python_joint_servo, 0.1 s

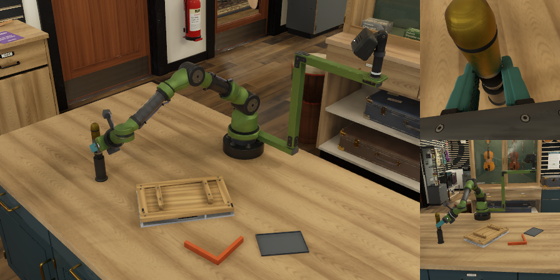R joints 8 50 5 69 -88 86 -92, 537 -223 143, -1 -82 -58, -100 0 1, 31. Camera 1329 1145 1051, -61 -61 -50, -71 70 0
arm.servo_j([0.133, 0.874, 0.089, 1.202, -1.543, 1.504, -1.609])
arm.gripper.move(0.031)

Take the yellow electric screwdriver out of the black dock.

arm.servo_j([0.125, 0.842, 0.080, 1.188, -1.534, 1.531, -1.660])
arm.gripper.move(0.000)
